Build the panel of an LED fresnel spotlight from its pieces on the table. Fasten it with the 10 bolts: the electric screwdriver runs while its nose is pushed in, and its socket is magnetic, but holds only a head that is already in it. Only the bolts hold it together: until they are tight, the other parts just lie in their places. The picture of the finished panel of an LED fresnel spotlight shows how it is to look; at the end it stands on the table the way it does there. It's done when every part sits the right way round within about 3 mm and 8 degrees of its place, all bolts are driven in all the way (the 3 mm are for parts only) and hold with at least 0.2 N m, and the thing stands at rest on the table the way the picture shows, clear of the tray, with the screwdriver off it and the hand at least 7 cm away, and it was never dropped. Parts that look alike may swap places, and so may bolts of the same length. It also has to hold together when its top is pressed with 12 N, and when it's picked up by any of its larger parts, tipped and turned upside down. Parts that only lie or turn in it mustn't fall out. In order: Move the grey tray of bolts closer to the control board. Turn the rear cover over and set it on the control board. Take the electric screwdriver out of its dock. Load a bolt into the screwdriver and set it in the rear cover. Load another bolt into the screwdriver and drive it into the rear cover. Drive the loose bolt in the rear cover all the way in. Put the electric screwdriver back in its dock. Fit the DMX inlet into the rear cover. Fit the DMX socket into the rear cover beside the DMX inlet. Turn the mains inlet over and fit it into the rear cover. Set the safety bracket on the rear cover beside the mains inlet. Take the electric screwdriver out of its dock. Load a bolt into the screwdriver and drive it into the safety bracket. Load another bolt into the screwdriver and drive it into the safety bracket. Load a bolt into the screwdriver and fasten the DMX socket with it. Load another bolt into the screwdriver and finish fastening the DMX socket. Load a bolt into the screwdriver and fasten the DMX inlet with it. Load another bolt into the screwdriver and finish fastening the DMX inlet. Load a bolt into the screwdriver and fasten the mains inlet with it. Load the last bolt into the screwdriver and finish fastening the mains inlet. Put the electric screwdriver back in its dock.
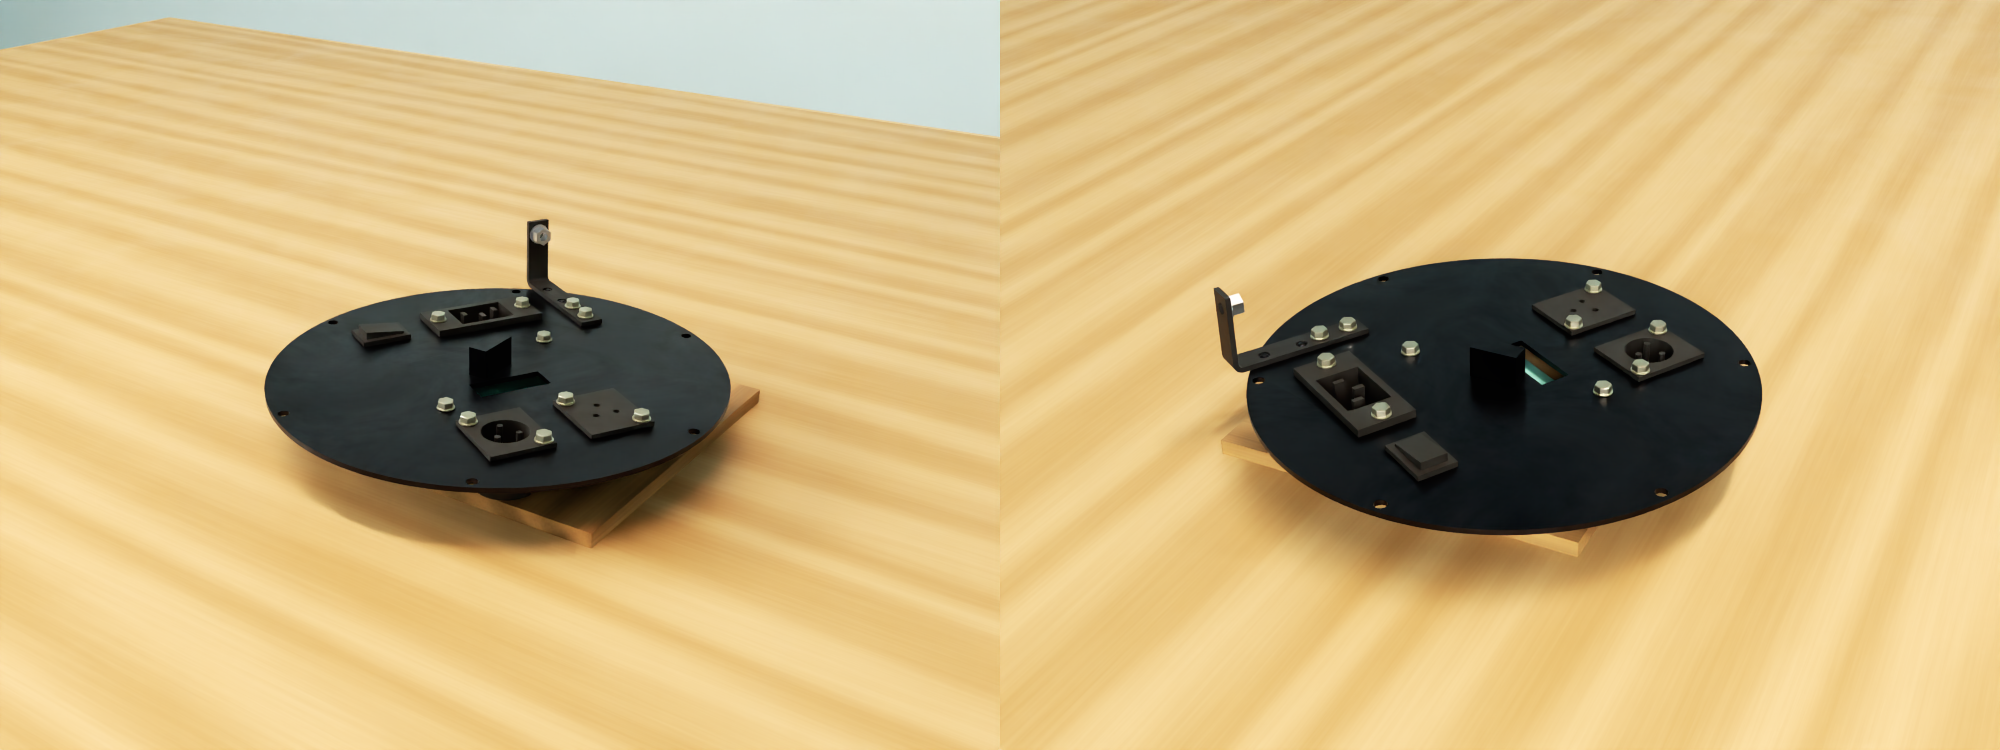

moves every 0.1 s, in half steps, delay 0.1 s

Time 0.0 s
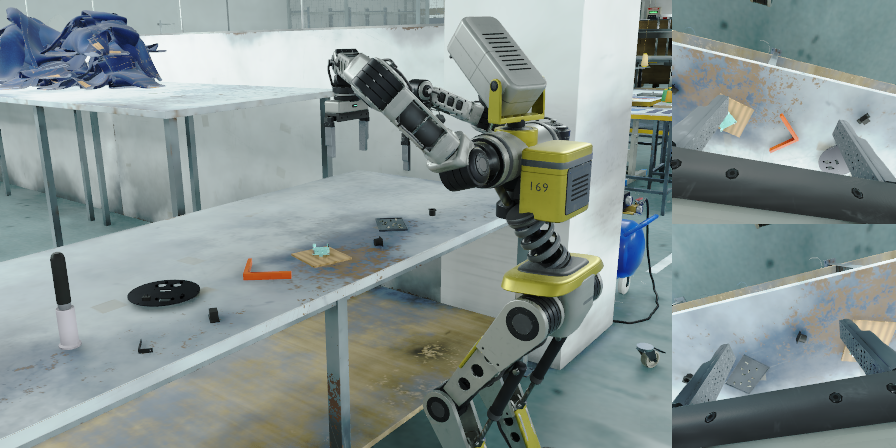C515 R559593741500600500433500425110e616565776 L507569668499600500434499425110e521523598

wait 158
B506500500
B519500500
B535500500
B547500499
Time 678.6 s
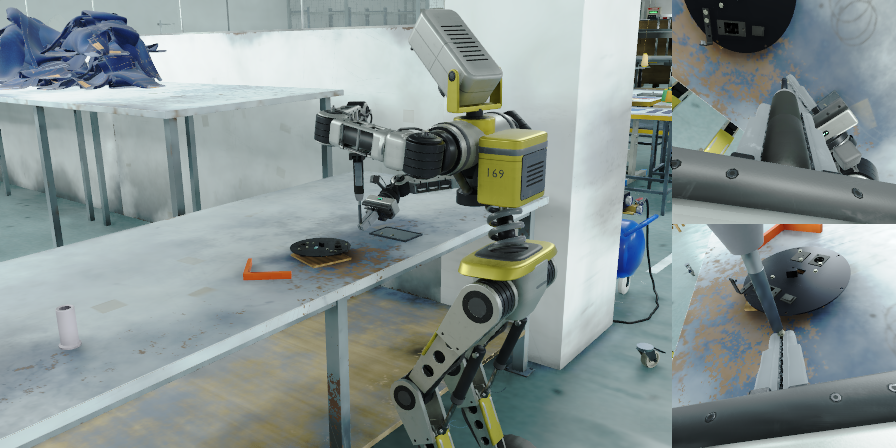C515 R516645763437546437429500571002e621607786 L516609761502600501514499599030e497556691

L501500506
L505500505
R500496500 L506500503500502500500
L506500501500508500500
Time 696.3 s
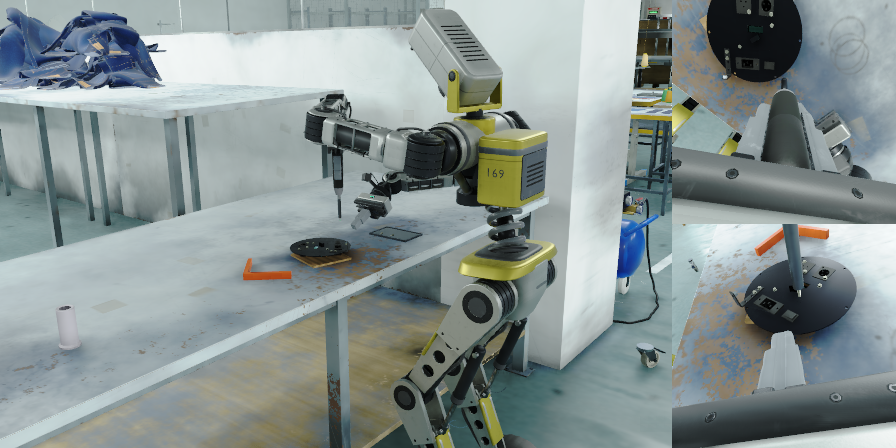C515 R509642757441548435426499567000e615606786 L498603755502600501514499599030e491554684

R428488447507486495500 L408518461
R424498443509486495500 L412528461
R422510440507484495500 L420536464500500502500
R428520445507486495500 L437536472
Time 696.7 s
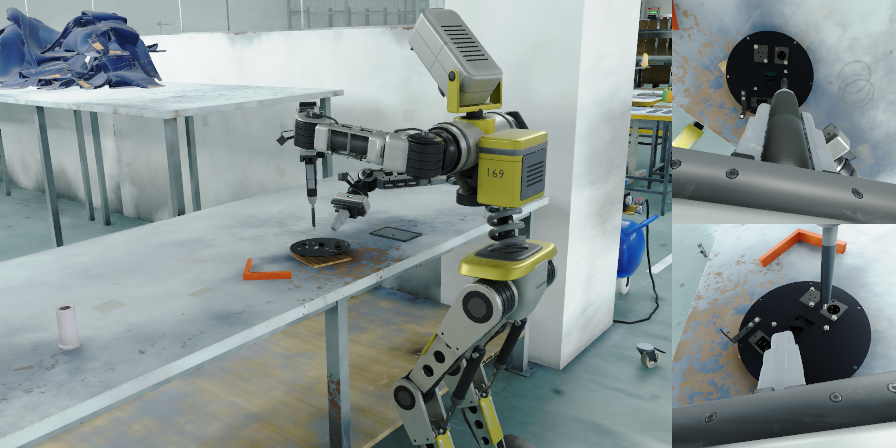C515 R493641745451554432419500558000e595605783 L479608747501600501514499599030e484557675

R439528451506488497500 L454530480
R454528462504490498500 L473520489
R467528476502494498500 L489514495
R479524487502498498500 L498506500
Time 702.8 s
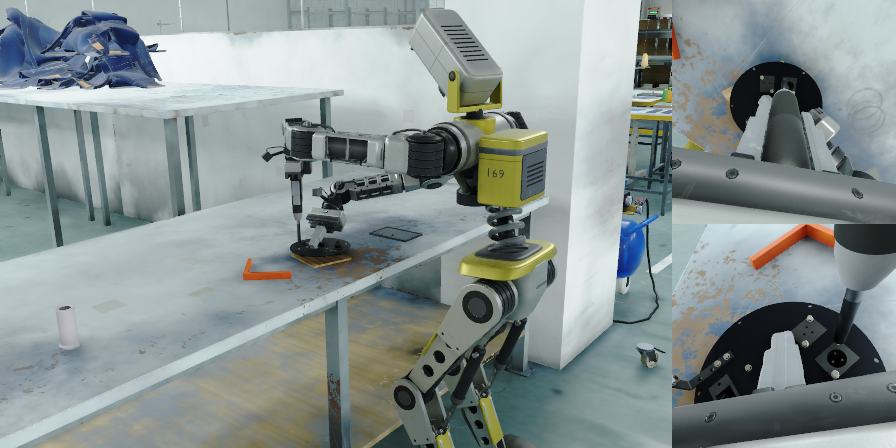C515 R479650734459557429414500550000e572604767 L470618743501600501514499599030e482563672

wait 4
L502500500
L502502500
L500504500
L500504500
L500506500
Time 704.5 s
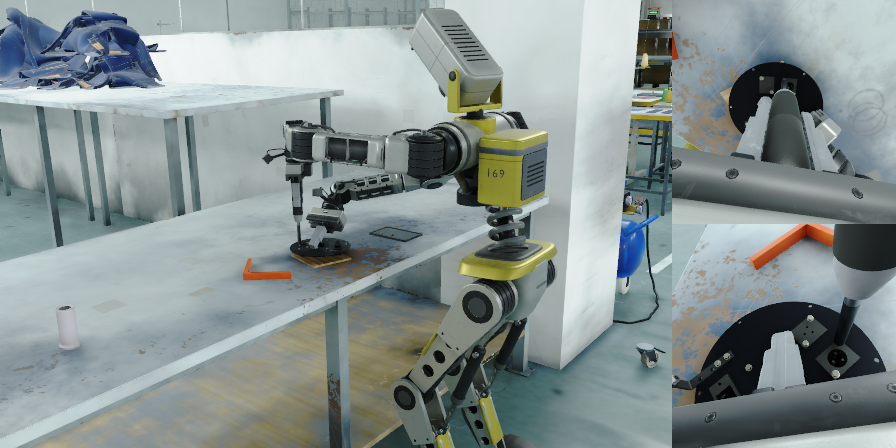C515 R479650734459558429414500550000e572604767 L470620743500600501514499599030e482563672

hold
hold
hold
hold
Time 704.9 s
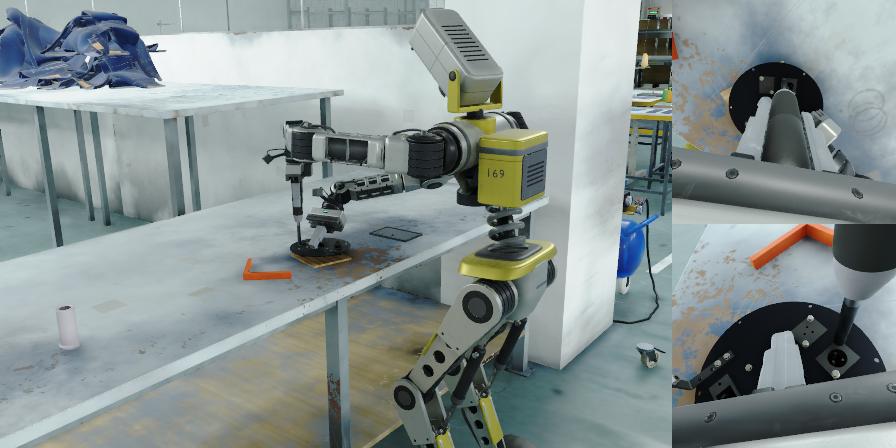C515 R479650734459558429414500550000e572604767 L470620743500600501514499599030e482563672

hold
L500510500
hold
hold
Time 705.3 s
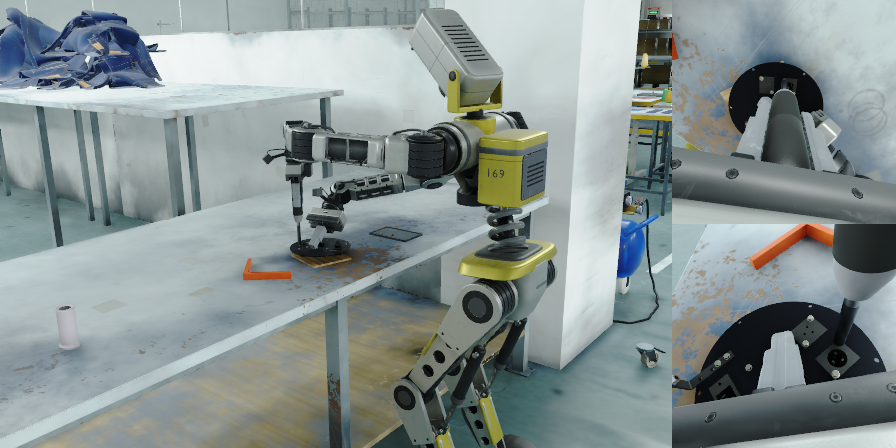C515 R479650734459558429414500550000e572604767 L470620743500600501514499599030e482564672

hold
hold
hold
L500510500
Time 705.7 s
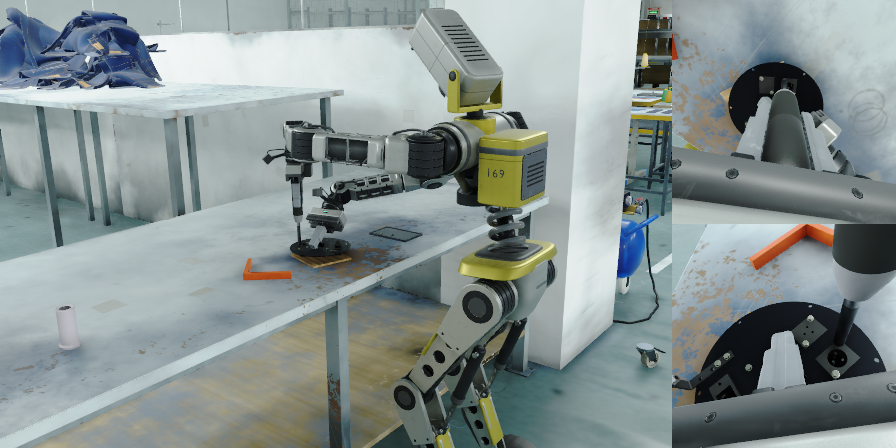C515 R479650734459558429414500550000e572604767 L470620743500600501514499599030e482564672

hold
L500510500
hold
L500510500
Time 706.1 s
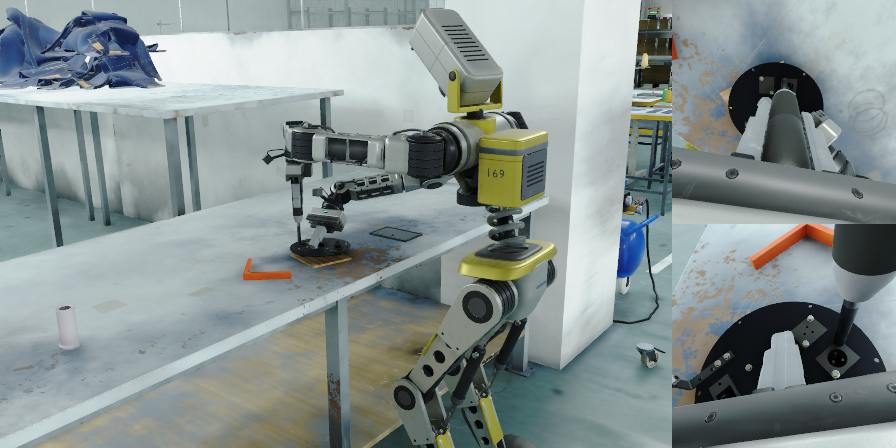C515 R479650734459558429414500550000e572604767 L470620743500600501514499599030e482564672

hold
L500510500
hold
L500510500
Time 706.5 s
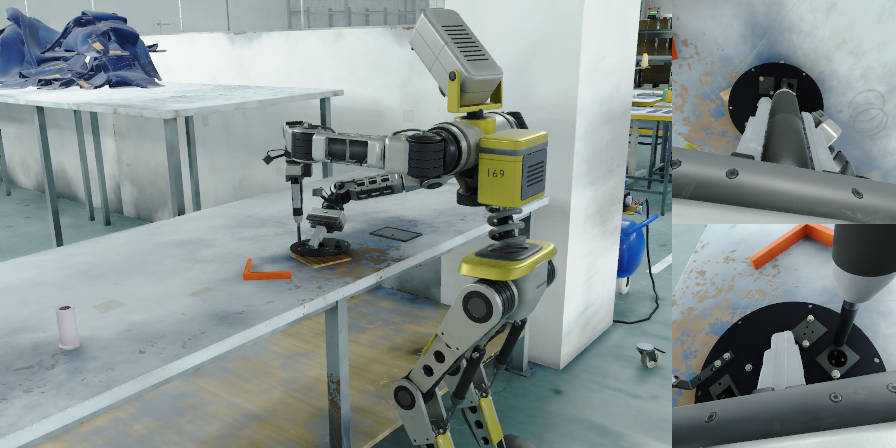C515 R479650734459558429414500550000e572604767 L470620743500600501514499599030e482564672

hold
L500510500
hold
hold
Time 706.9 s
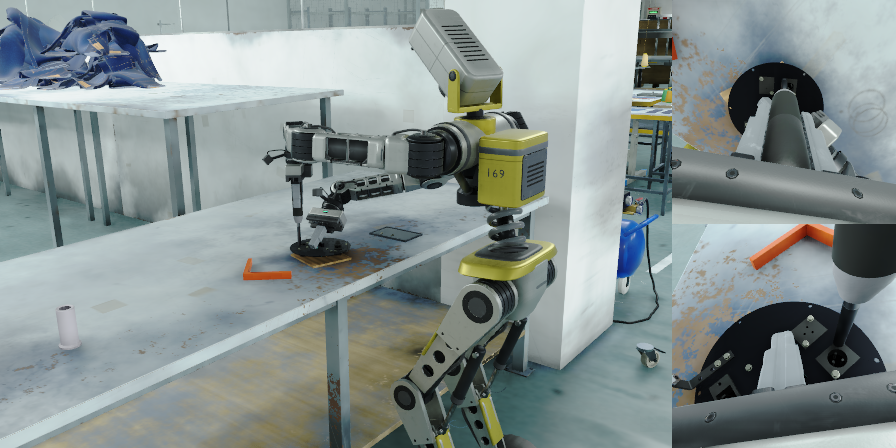C515 R479650734459558429414500550000e572604767 L470621743500600501514499599030e482564672

L500510500
hold
hold
hold
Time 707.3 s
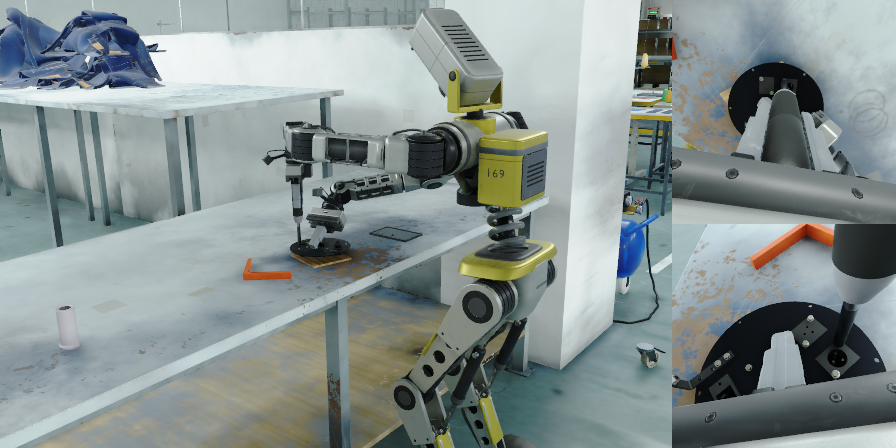C515 R479650734459558429414500550000e572604767 L470621743500600501514499599030e482564672

hold
L500510500
hold
hold
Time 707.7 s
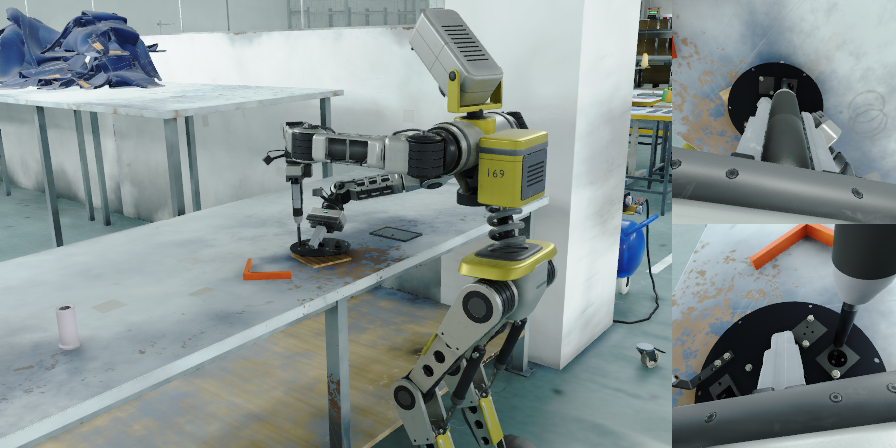C515 R479650734459558429414500550000e572604767 L470621743500600500513499599030e482564672

hold
hold
hold
hold
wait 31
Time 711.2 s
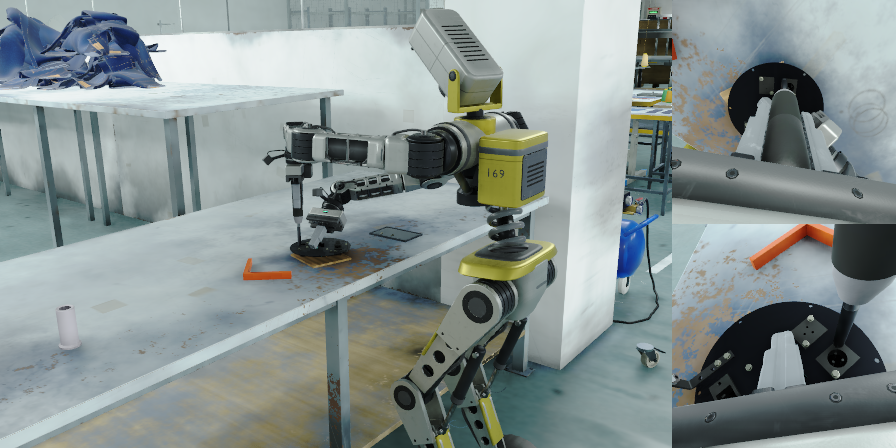C515 R479650734459558429414500550000e572604767 L470621743500600501514499599030e482564672

hold
hold
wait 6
L498508500
L498504500
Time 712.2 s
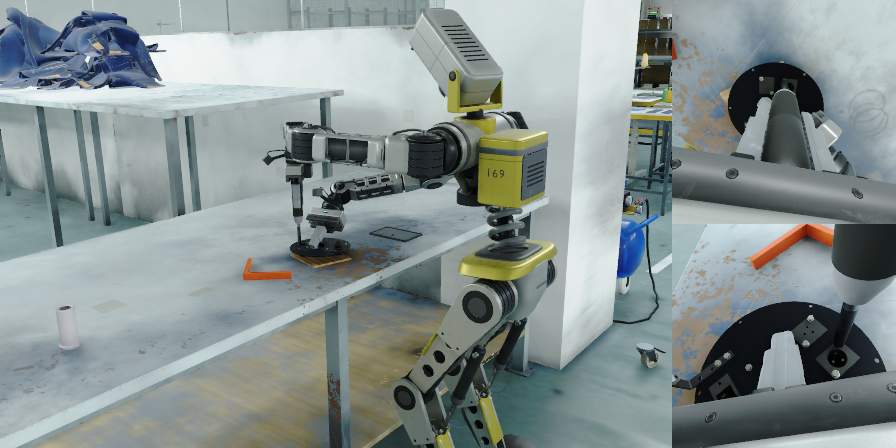C515 R479650734459558429414500550000e572604767 L470621743500600501514499599030e482564672

L500498498
L500492498
L500488498
L500478498
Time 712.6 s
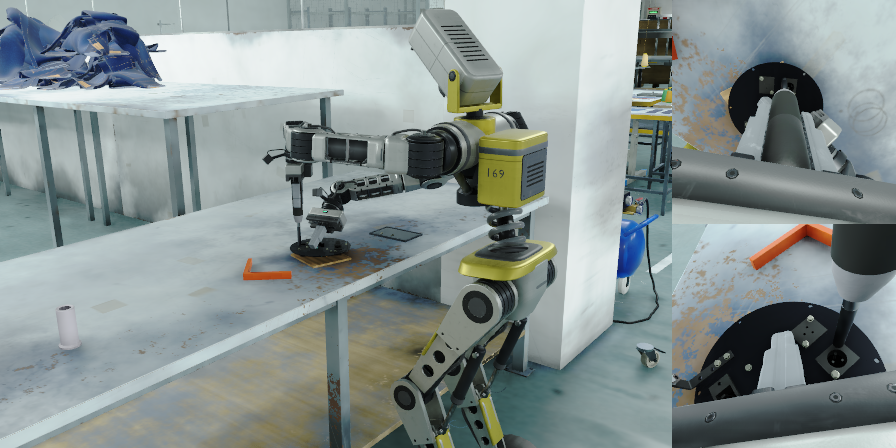C515 R479650734459557429414500550000e572604767 L470620743500600501514499599030e482564671

R502506500 L500474500
L500486502
R502500500 L500494502
R504492502500500498514
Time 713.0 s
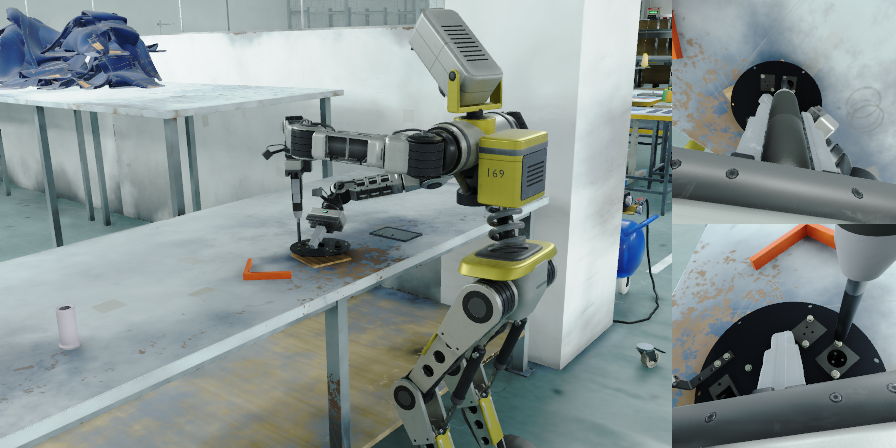C515 R479650734459558429414500550000e572604767 L470617743501600501514499599030e482562672

R509480507499504492510
R520466515496512483500 L500496500
R537460527491524471500 L500488500
R554456535487536456500 L500474502
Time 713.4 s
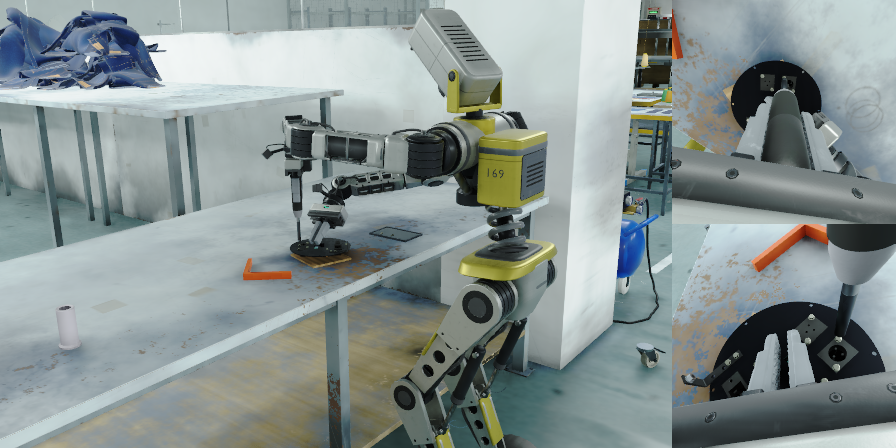C515 R482645736460560431418509556010e578601774 L470616743501600501514499599030e482561672

R566454542484546446500 L504458502
R573456547483554442500e567450564 L508444503
R577462549481560439500 L519446506
R575468547481564439500 L537456514
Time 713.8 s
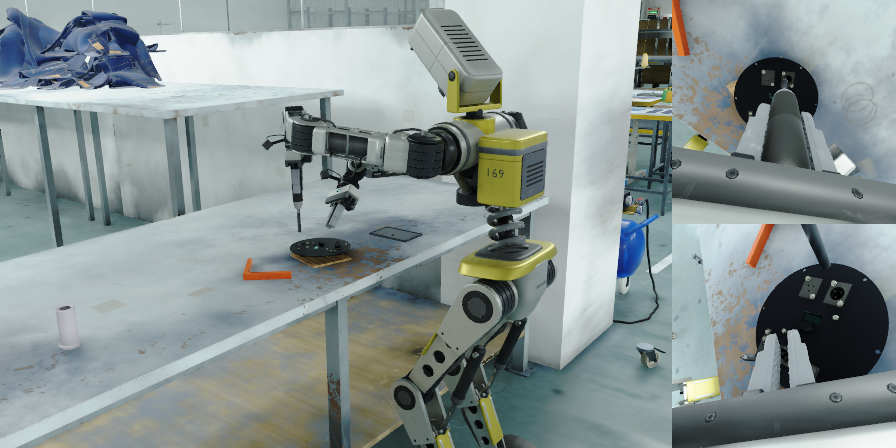C515 R497635746461568438454544577010e592591788 L471606744501600501514499599030e483556673

R571476547481564439500 L558472523
R567480548483566442500 L575484531
R561486548484568446500 L589496535
R559490545486570448500 L594504537
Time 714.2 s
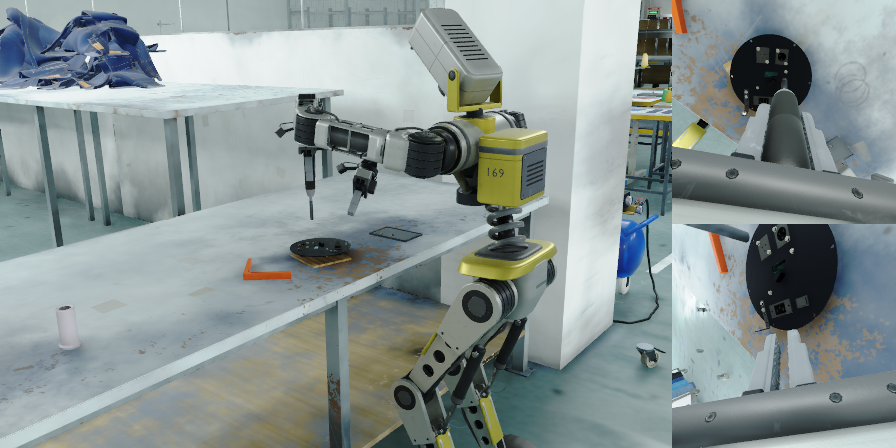C515 R510630755464576446510560579010e602584794 L482601748501600501514499599030e485554676

R557498543486572450500 L592508539
R554504539486574452500 L592508539
R550510536487576454500 L584506536
R546516538489576456500 L575504529
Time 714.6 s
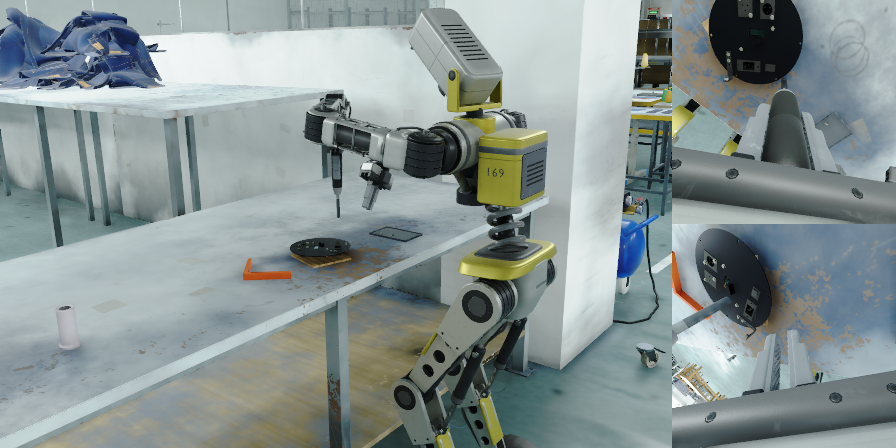C515 R523630765468584456568553551010e612578797 L503603757501600501514499599030e492554685

R542524537489578458500 L556502521
R538528535491580461500 L537500514
R536532533492582465500e520488502 L519498508
R534536532494582467500 Le507494505
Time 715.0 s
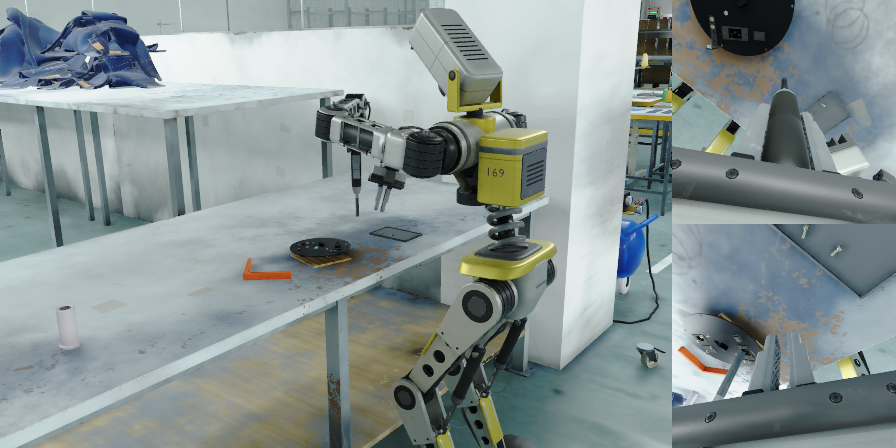C515 R532634773472590467596528497010e619575798 L515604762501600501514499599030e498554692

R529542530493580471500
R523546525495576473500
R518546520497566477500 L500498500
R512538516498552486500
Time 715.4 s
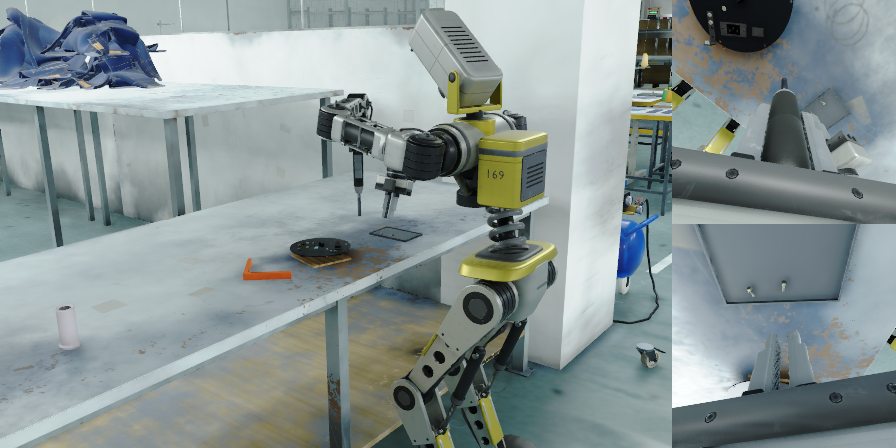C515 R539643779477595479580506441010e621575798 L516604762501600501514499599030e498553692

R509530509499534492500
R504522504500518496500
R500514502
hold
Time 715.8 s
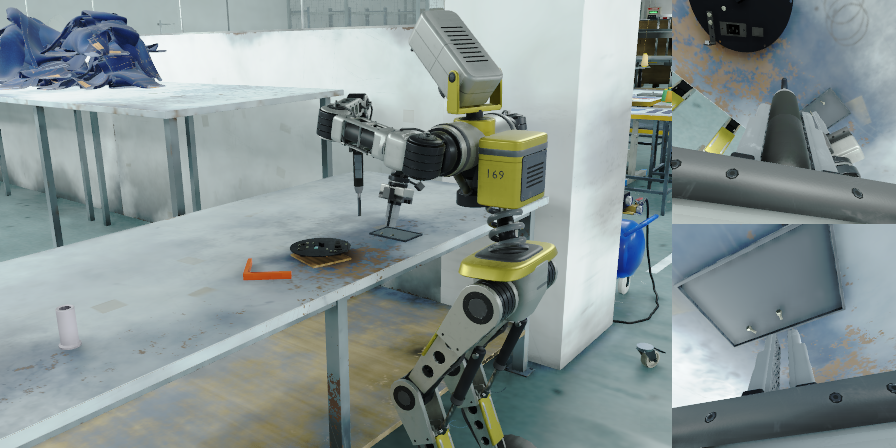C515 R541650782479596484561500421010e621577798 L516604762501600501514499599030e498553692

hold
hold
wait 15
R500504500
R500510500
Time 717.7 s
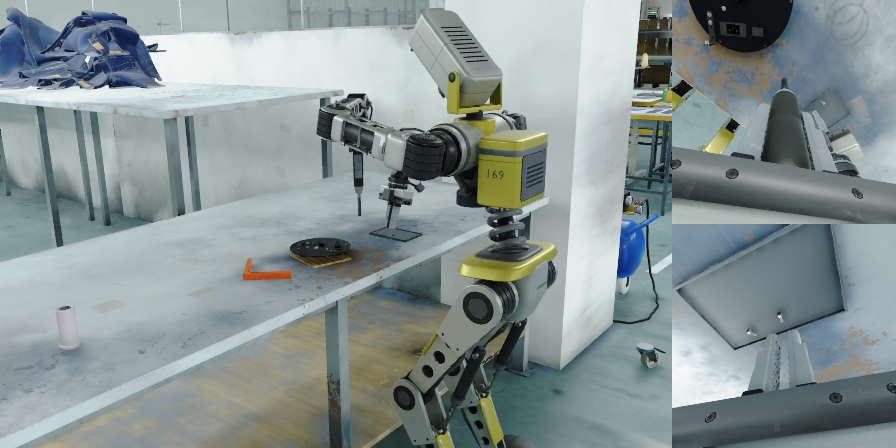C515 R541651782479597484561500421010e621577798 L516604762501600501514499599030e498553692

R500518500500498500500
R500522500
R500524500500498500500
R500520500
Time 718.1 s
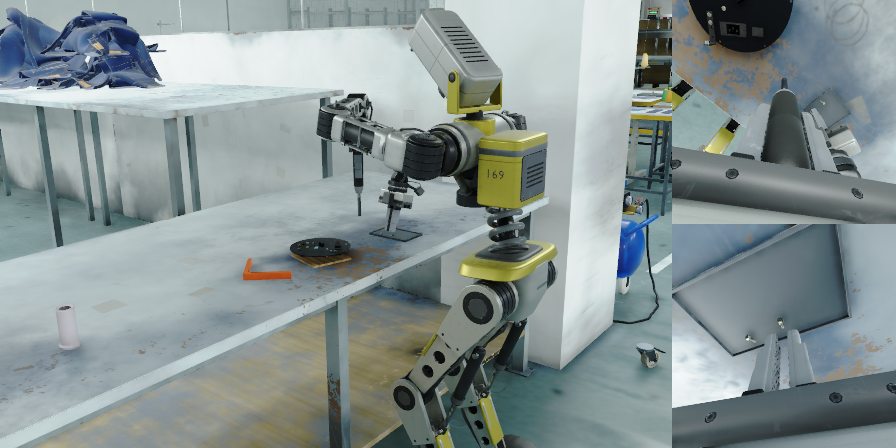C515 R541655782479597484562500421010e620579797 L516604762501600501514499599030e498553692

R500514500
R500508500
hold
hold
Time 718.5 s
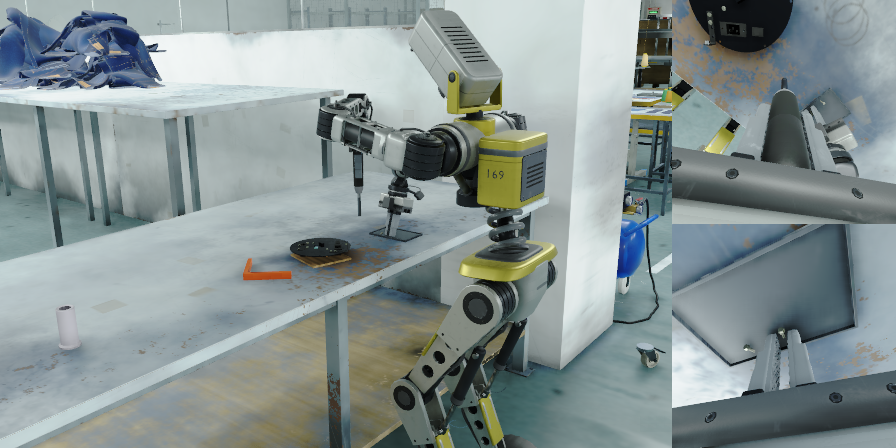C515 R541658782479597484562500422010e619580797 L516604762501600501514499599030e498553692

R500502500500500500490
hold
hold
hold
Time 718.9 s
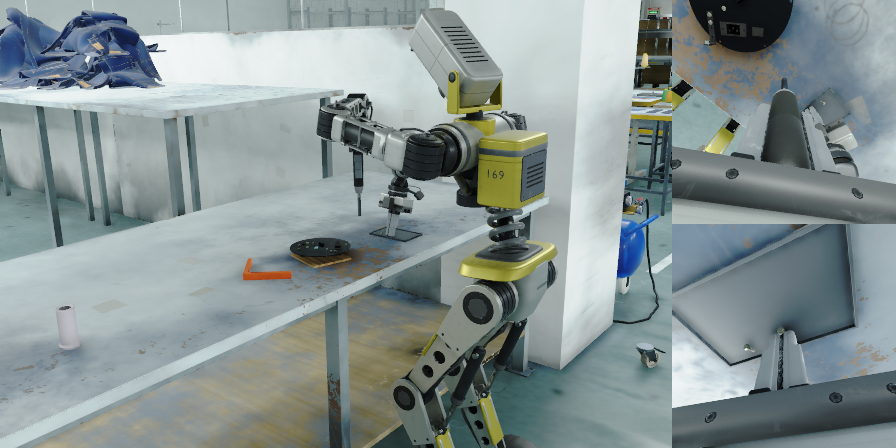C515 R541658782479597484562500422002e619580797 L516604762501600501514499599030e498553692

hold
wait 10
R500498498500498500500
R500490498
R498480498500490504500
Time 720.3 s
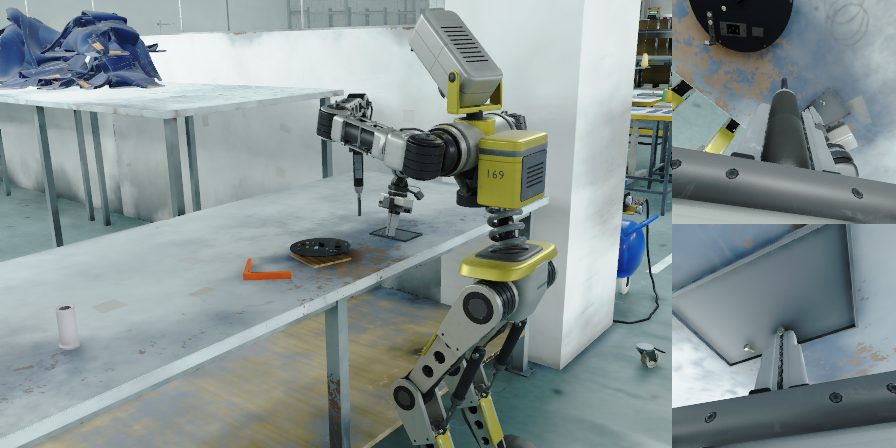C515 R541658782480597484562500422002e619580797 L516604762501600501514499599030e498553692

R494472497501478508500
R491468495502462514500
R487468492504446521500
R485472488505432529500
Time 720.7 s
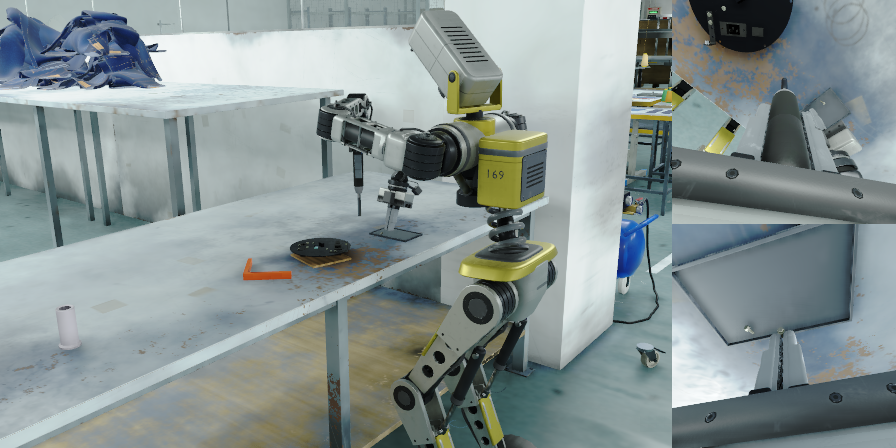C515 R540652781477595481574505433002e621579797 L516604762501600501514499599030e498553692

R484476486508424533500
R484480486512422538500
R483482488513424542500
R483486488513424544500
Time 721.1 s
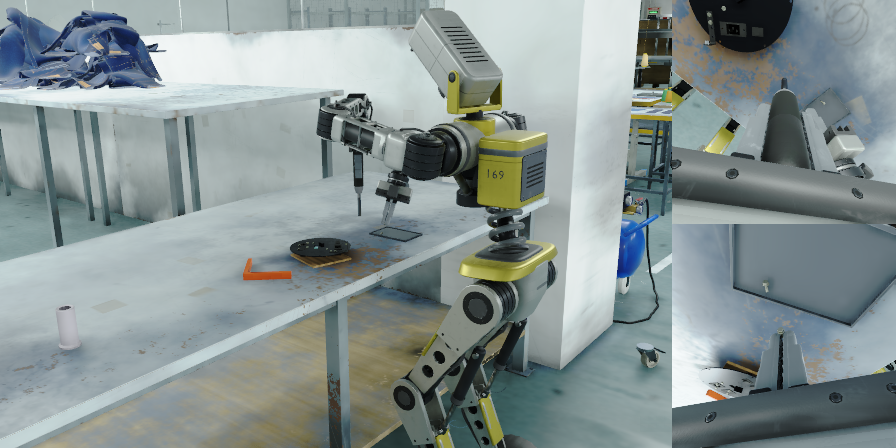C515 R536647778467590471594528482002e624579797 L516604762501600501514499599030e498553692

R481486488517426544500e506508499
R481488488520428549500
R483490488522430551500
R483492488524432551500
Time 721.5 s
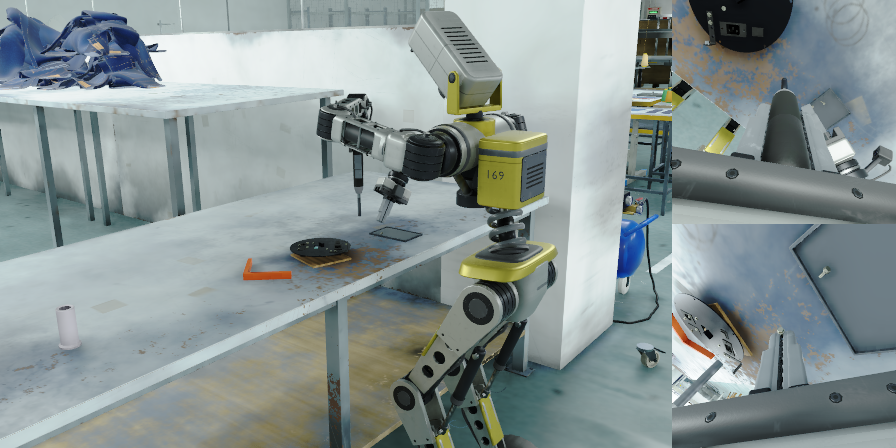C515 R532643775456580459568559542002e626583796 L516604762501600501514499599030e498554692

R481494488526434553500
R482498486528436556500
R484498486529438558500
R486500486529442560500
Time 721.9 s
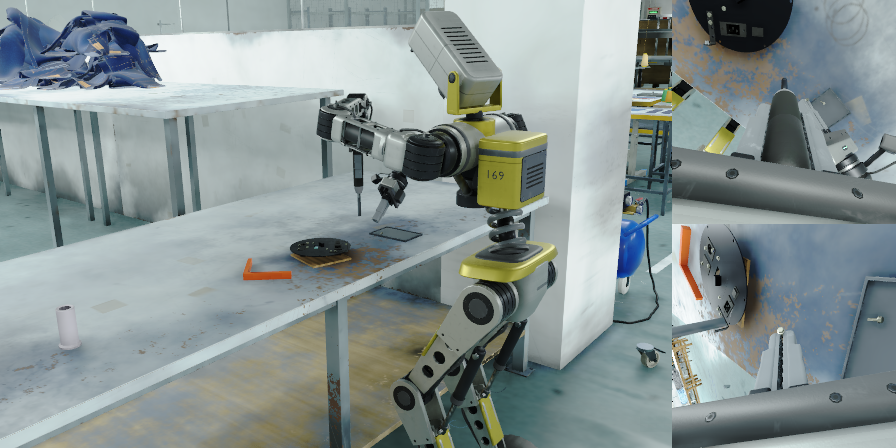C515 R528642772448569450512564576002e627589795 L516604762501600501514499599030e498554692

R486504486531444562500
R483506488533448564500
R481506488535452565500
R480506485531458558500
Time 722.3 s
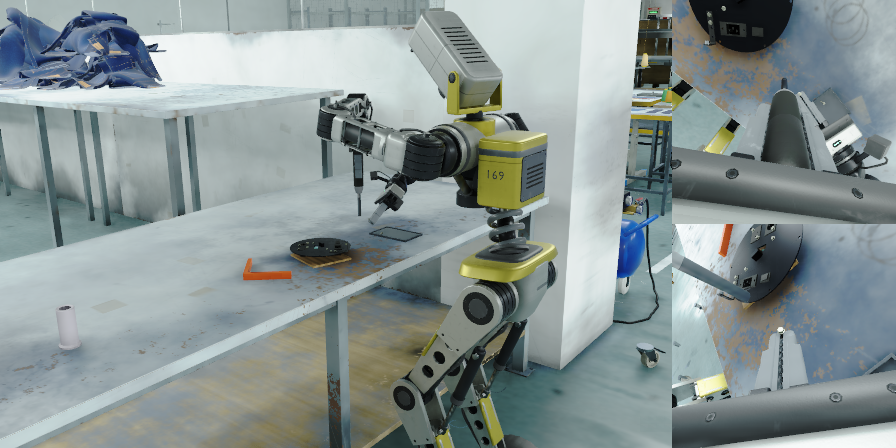C515 R525643770442558443461542582002e627596792 L516604762501600501514499599030e498554692

R478506481526466549500
R476506479520478535500
R477504477514488522500
R480502480507494511500
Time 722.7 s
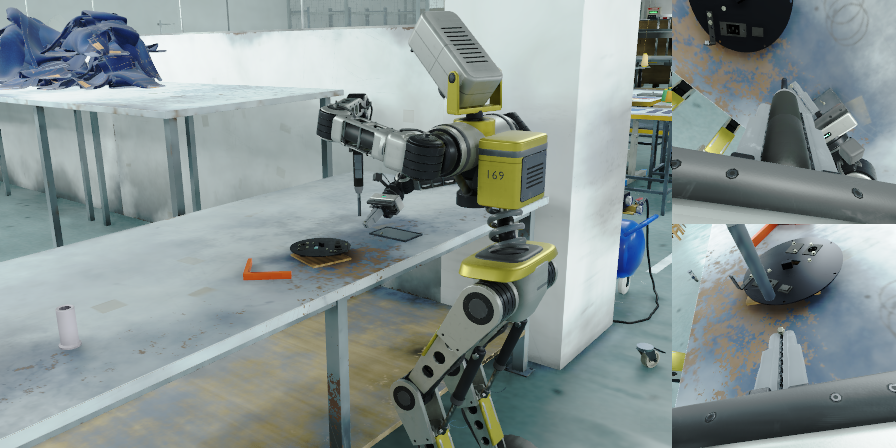C515 R519644765438547437431504572002e623604789 L516604762501600501514499599030e498554692

R486502484
R493500491
R498500498502500500500
R500500500
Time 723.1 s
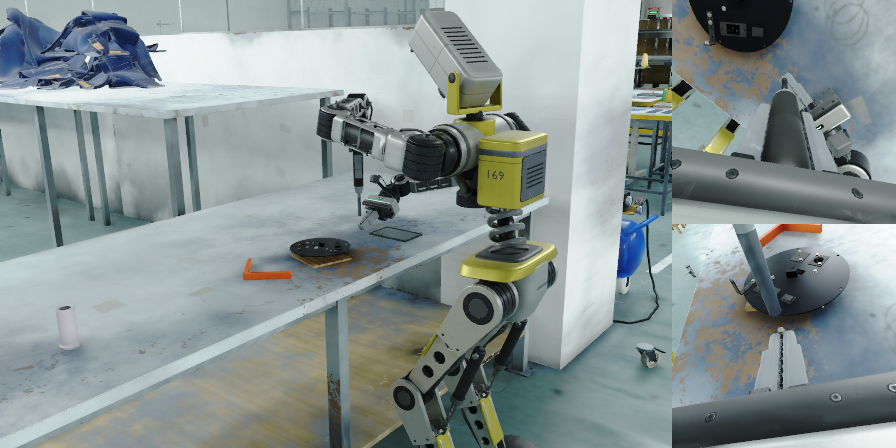C515 R517645762437546437429501571002e621605788 L516604762501600501514499599030e498554692

hold
hold
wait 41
L500502502
L500508502
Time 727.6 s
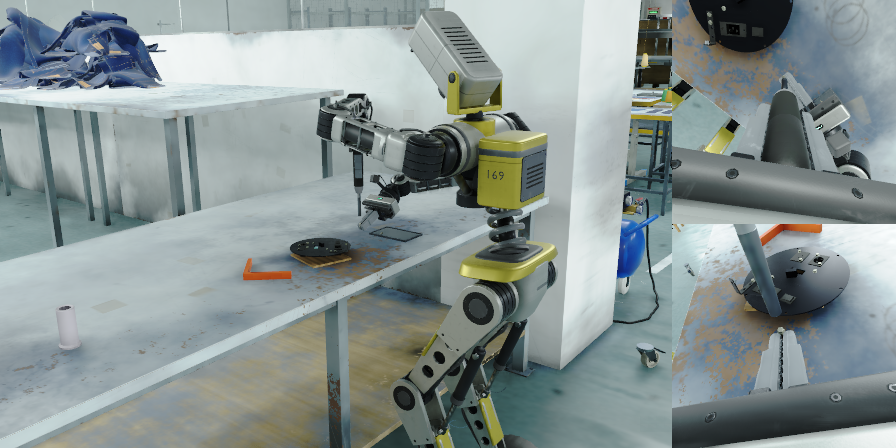C515 R517645763437547438429500571002e621605788 L516604762501600501514499599030e498554692

L500516502
L500522500
L500522500
R500498500 L498516500
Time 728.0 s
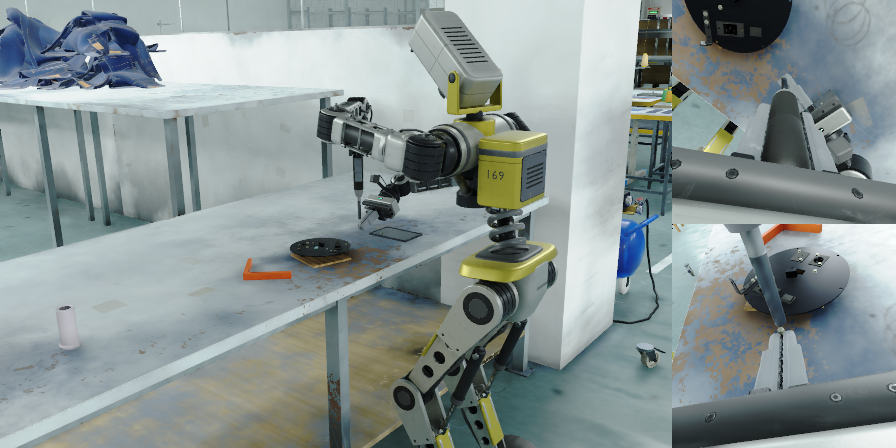C515 R517645763437547438429500571002e621605788 L516608763501600501514499599030e498556692

L500508500
L500502500
hold
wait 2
R500496500498500502500
